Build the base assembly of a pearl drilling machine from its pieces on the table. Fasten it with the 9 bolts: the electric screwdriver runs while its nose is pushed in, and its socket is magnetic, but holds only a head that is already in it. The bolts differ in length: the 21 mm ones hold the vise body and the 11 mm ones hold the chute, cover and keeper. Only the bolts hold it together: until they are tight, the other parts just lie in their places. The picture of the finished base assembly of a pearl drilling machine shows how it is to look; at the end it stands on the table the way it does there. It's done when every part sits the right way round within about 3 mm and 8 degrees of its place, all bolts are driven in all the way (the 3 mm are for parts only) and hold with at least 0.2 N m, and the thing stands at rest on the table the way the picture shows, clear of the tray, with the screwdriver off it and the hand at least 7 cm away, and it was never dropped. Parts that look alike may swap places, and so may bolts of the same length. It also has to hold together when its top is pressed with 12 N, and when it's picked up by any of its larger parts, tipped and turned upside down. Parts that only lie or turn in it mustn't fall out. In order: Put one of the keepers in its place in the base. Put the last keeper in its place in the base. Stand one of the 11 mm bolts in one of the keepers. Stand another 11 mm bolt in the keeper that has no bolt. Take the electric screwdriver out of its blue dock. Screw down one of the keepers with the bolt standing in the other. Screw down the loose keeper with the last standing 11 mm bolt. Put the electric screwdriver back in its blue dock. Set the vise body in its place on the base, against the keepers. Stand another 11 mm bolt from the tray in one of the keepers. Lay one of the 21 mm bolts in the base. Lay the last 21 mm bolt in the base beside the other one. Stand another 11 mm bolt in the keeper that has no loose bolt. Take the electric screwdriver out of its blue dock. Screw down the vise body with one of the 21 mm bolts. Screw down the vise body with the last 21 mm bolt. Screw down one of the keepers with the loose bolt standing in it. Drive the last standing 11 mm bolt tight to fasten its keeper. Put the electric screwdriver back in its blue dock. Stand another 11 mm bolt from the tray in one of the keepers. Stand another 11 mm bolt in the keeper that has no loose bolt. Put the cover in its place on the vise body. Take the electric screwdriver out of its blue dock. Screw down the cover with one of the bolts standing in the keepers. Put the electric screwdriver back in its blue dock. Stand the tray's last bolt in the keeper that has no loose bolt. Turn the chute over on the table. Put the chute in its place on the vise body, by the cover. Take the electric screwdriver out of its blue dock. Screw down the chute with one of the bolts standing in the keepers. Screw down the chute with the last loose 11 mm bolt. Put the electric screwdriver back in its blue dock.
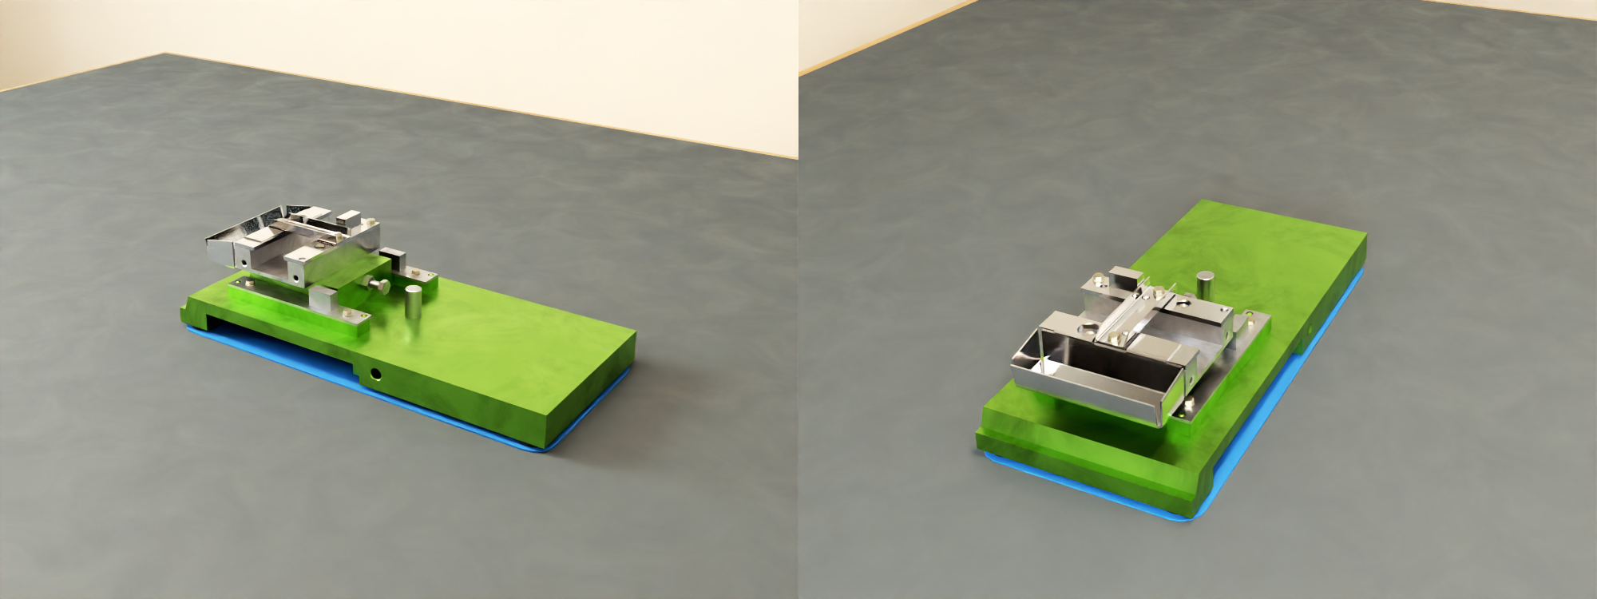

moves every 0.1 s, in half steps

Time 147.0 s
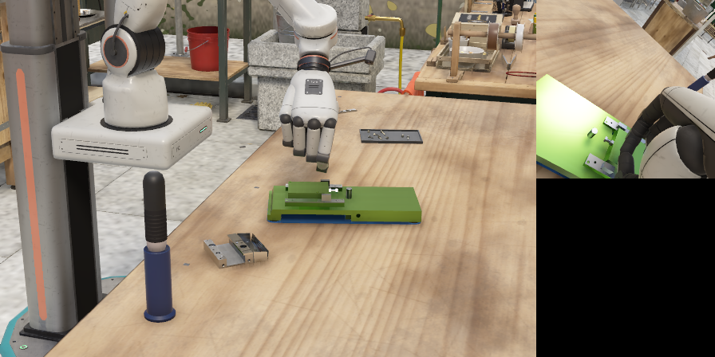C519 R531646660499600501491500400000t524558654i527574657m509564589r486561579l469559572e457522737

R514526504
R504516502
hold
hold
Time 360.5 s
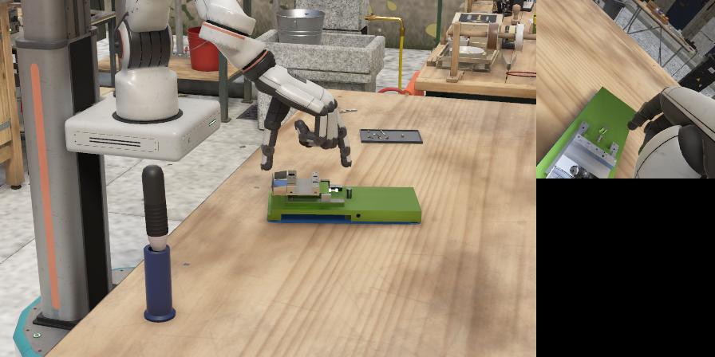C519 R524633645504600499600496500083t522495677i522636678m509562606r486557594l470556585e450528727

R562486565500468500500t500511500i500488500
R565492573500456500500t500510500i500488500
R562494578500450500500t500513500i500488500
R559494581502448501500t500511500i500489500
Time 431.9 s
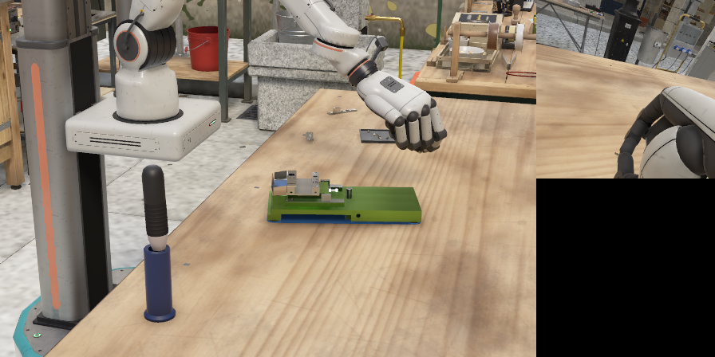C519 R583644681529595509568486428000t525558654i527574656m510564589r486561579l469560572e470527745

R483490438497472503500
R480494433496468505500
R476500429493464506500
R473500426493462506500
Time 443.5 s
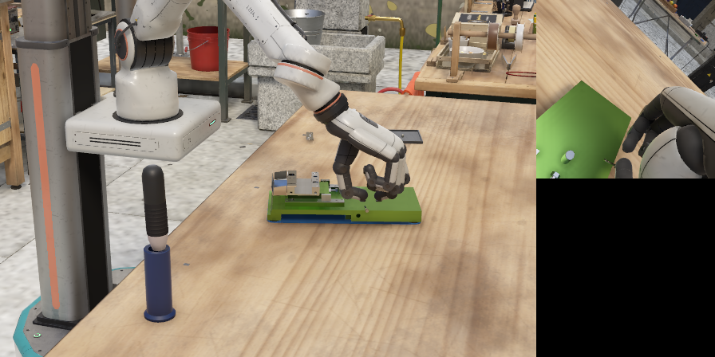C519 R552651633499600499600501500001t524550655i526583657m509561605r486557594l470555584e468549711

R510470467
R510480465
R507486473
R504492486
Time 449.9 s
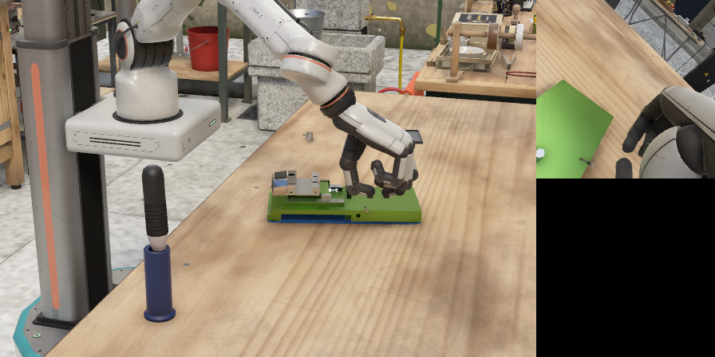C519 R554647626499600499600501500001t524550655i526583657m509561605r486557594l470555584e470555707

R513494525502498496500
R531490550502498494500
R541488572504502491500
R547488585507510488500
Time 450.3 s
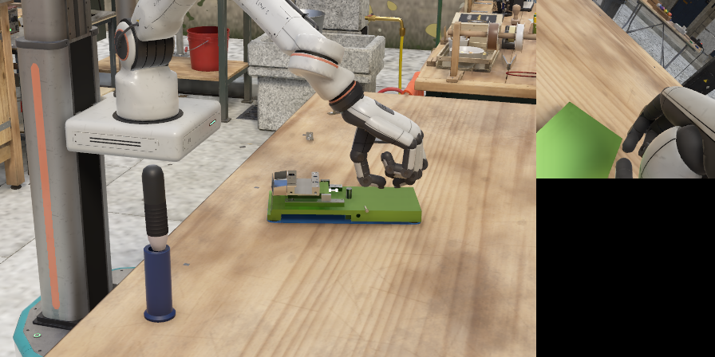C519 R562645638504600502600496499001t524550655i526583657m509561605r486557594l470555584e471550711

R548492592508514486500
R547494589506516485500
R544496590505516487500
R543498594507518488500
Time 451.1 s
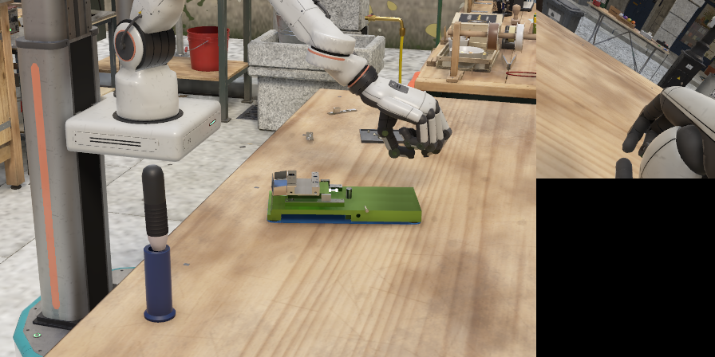C519 R582644680521598506594482471001t524550655i526583657m509561605r486557594l470555584e471532735

R524498603501516498500
R523498601500516500500
R520500602499514502500
R519502604498514504500
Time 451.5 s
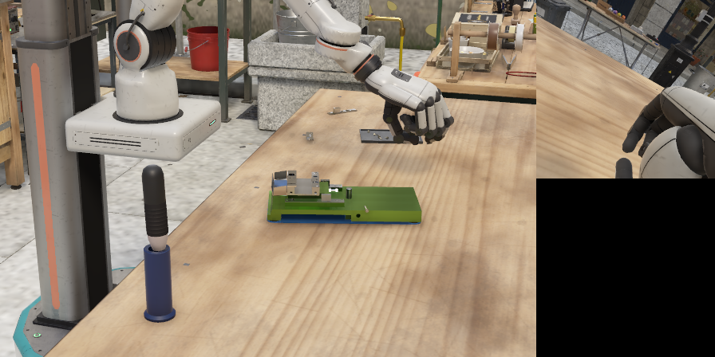C519 R587644701521598502590482460001t524550655i526583657m509561605r486557594l470555584e470526747

R514504595498512506500
R508506590498510506500
R502506588500510506500
R502504594500510506500
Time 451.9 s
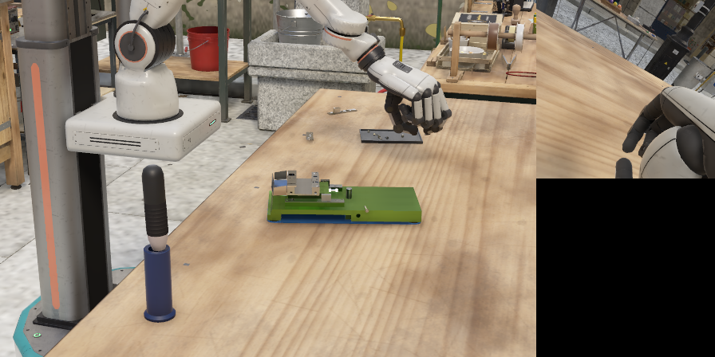C519 R589645718517599500587485453001t524550655i526583657m509561605r486557594l470555584e469524757

R501506600499510508500
R497508605500510511500
R493508605501508513500
R490506602501508513500
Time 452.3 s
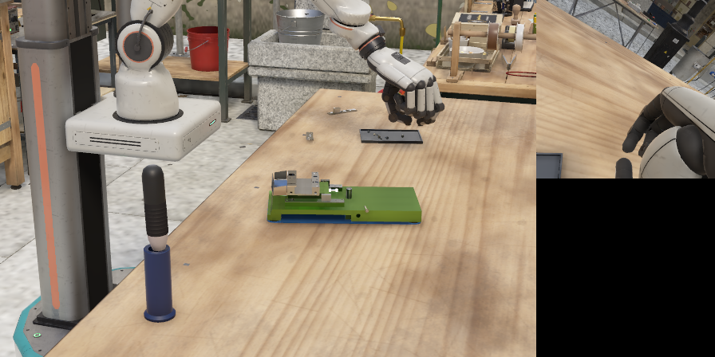C519 R588647743509600498583492446001t524550655i526583657m509561605r486557594l470555584e470523766

R488510595502506512500
R486514585502500512500
R487518573502496512500
R489522556503494508500
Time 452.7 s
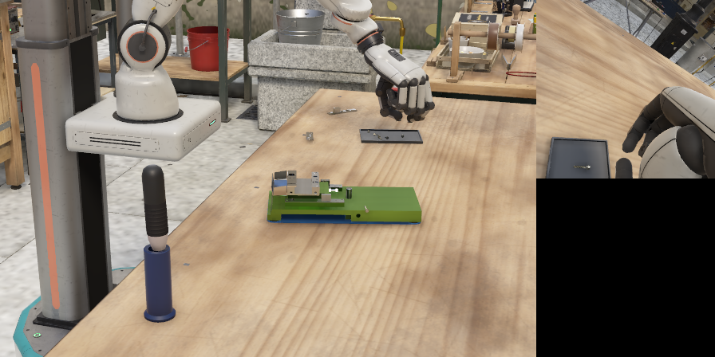C519 R586650760502600498583497445001t524550655i526583657m509561605r486557594l470555584e471523772

R494518534502494505500
R496508514
hold
hold
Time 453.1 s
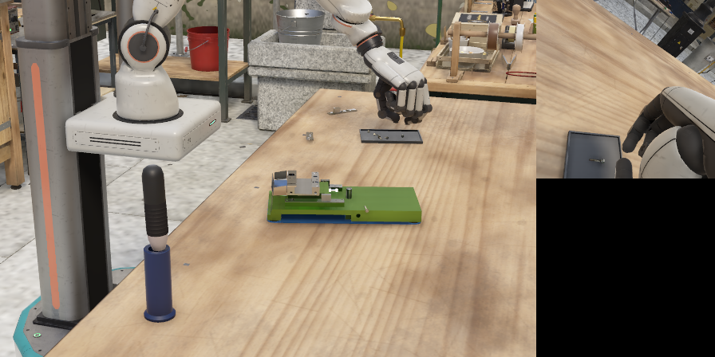C519 R585653764499600499585500447001t524550655i526583657m509561605r486557594l470555584e473524773

hold
hold
hold
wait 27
R501506507
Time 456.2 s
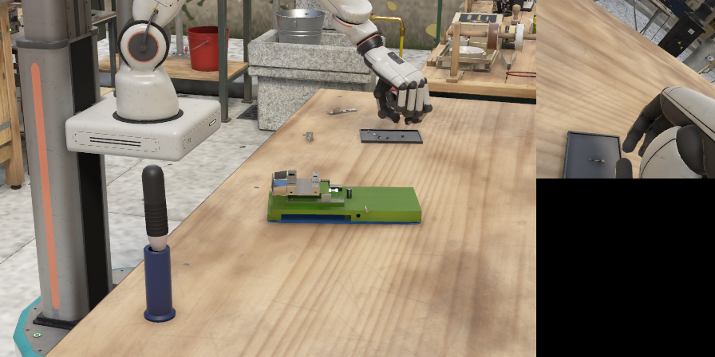C519 R585653764500600499585500447001t524550655i526583657m509561605r486557594l470555584e472524773

R507520520
R507528525
R504528521500498500500
R501524513501498498500
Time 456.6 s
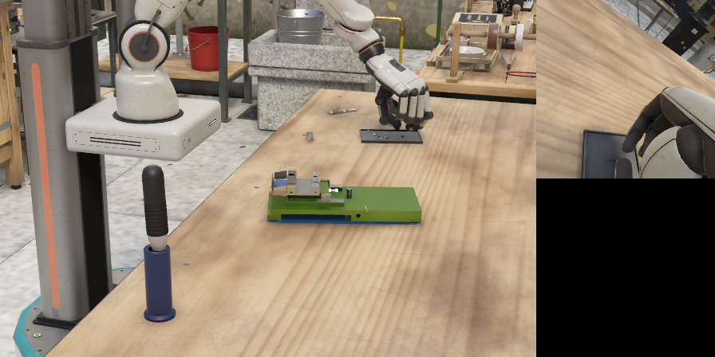C519 R587659769499600499585500447001t524550655i526583657m509561605r486557594l470555584e477527775

R497522507
R497514503
hold
hold
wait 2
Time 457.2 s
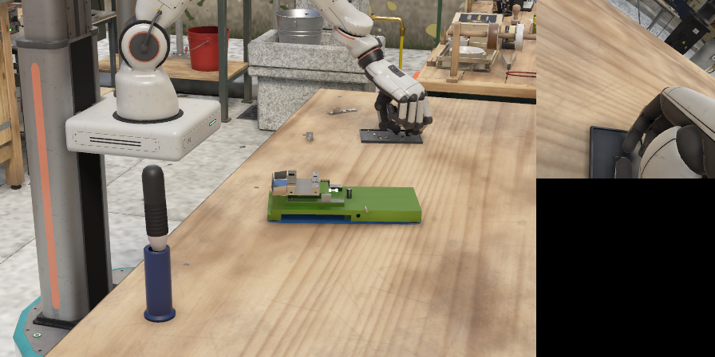C519 R587662770500600499585500447001t524550655i526583657m509561605r486557594l470555584e479528776

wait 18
R498500499
R499502497
R499504497
R498504499
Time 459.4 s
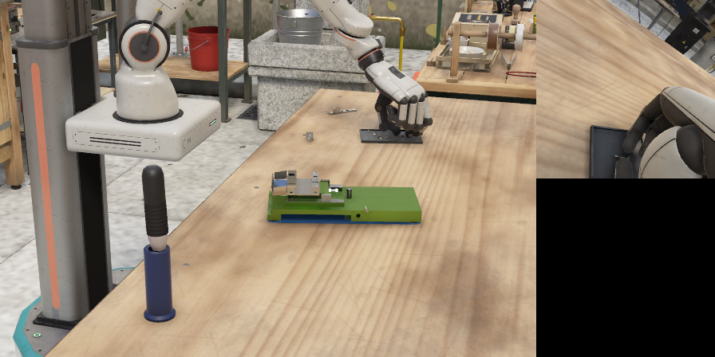C519 R587663770500600499585500447001t524550655i526583657m509561605r486557594l470555584e479528775

hold
R498498499
hold
hold
Ri499501500
hold
hold
hold
hold
Ri500500501
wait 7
Ri499500500
hold
hold
hold
hold
hold
R496498500t500503500i500497500
Rt500505500i501495500
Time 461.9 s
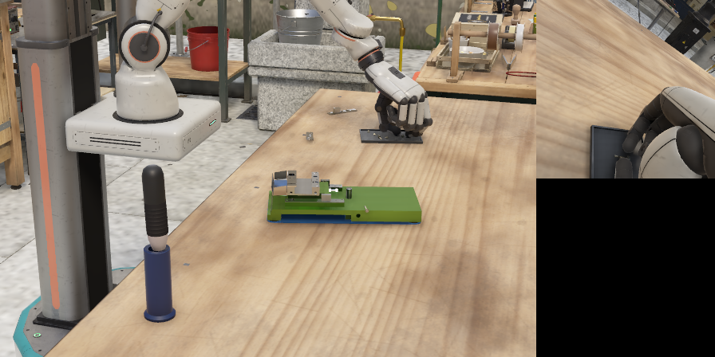C519 R587663770500600499585500447000t524551655i525583657m509561605r486557594l470555584e479528776

Ri501495500
Rt500504500i501495500
Rt500503500i500495500
Rt500503500i500496500
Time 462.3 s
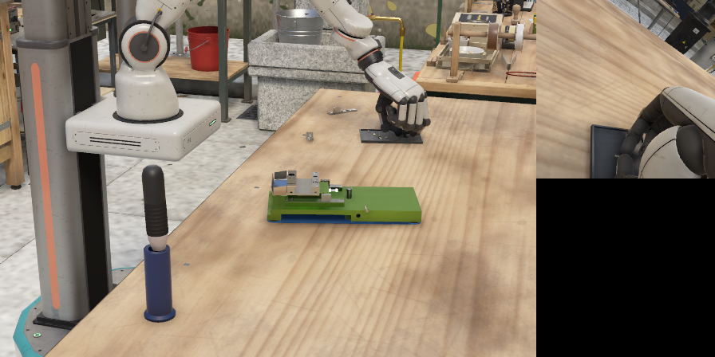C519 R587663770500600499585500447000t525556655i527576657m509561605r486557594l470555584e479528776

Rt500500499i500499500
Rt500502499i500497499m499500499r500501499l500500499
Rt501505497i501495497m500500496r500500496l501501497
Rt501506497i501494496m500499495r500500496l501501496
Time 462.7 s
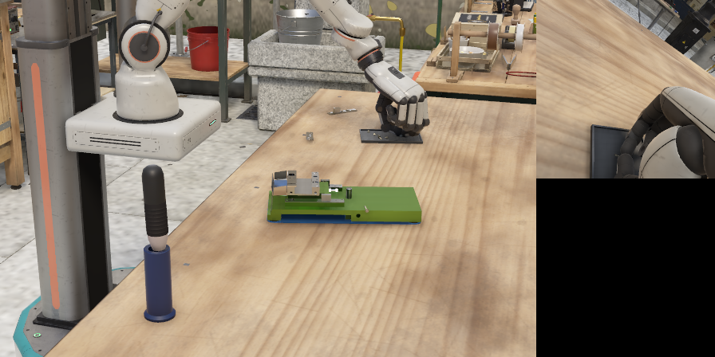C519 R587663770500600499585500447000t525557654i527574657m509561604r486557593l470556583e479528776

Rm500500495r500500496l501501496
Ri501495498m500500495r500500496l501501496
Rm500500495r500500496
Rm500500496r500501496l500501497
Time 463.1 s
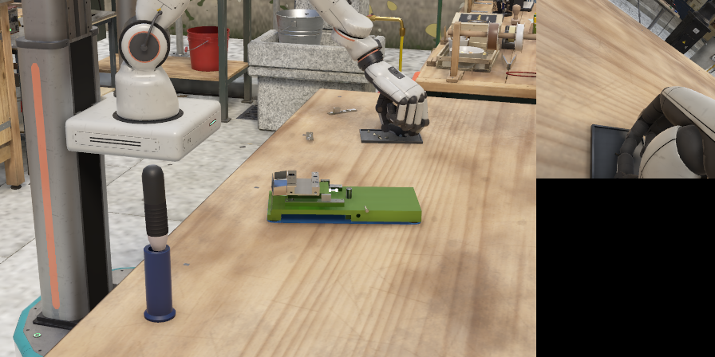C519 R587663770500600499585500447000t525557654i527573656m509561597r486557587l471557578e479528776

Rm500500496r500501496l500500497
Rm500500496r499501496l500501497
Rm500501496r499501496l500501497
R500488500m500501497
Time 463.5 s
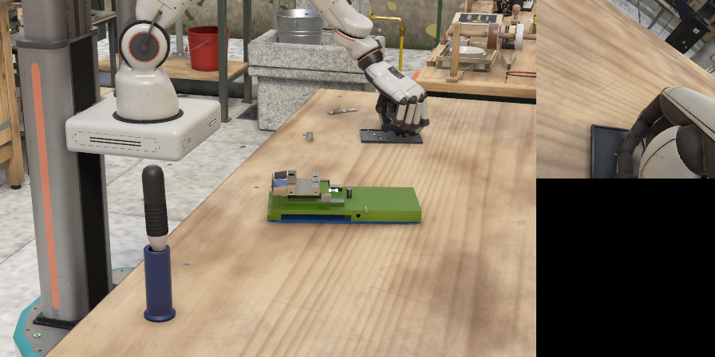C519 R587663770500600499585500447000t525557654i527573656m509562592r486558582l470558574e479528776

R500476500m500502498r500502498l500501498
R500472500m500502498r500502498l500501499
R498476499
R498484499r499502499
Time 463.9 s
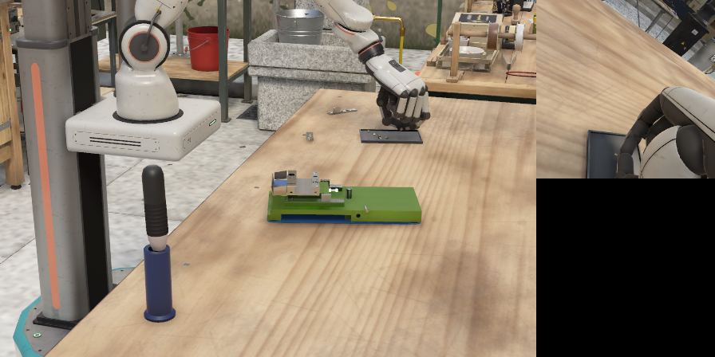C519 R587658770500600499585500447000t525557654i527573656m509564589r486560580l469560572e477527775

R498492499
Ri501496498
hold
hold
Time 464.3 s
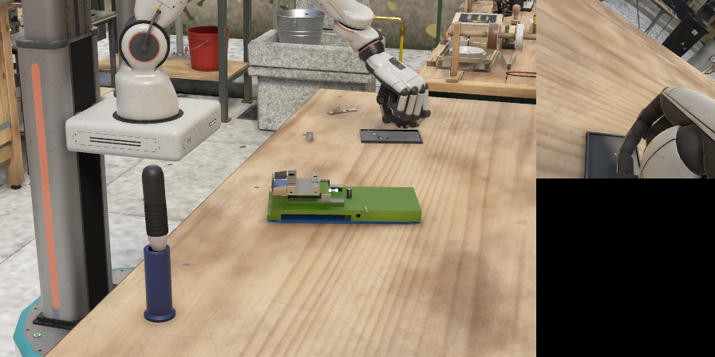C519 R587657770500600499585500447000t525557654i527573656m509564589r485561580l469560572e476526775

hold
hold
hold
hold
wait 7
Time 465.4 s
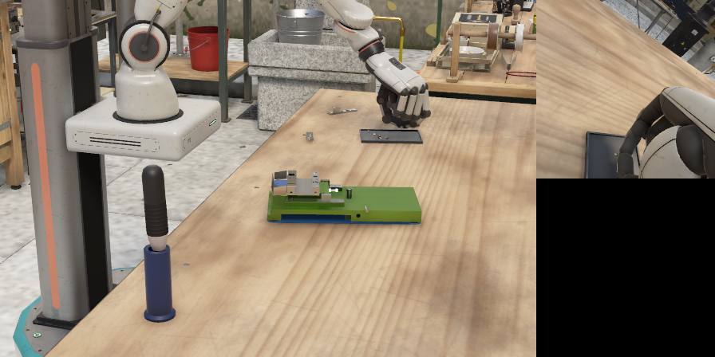C519 R587657770500600499585500447000t525557654i527573656m509564589r485561580l469560572e476526775

Ri500496498
hold
Rt501506497
R499492493
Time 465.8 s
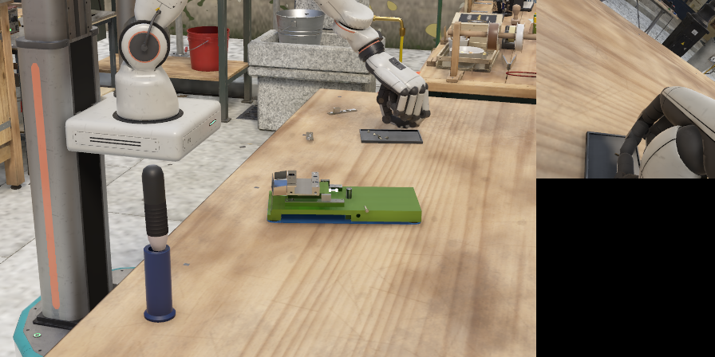C519 R587657770500600499585500447000t525557654i527573656m509564589r485561580l469560572e476526775

R503476473500502494500
R510462450502502490500
R514460426503498488500
R516466409502494486500
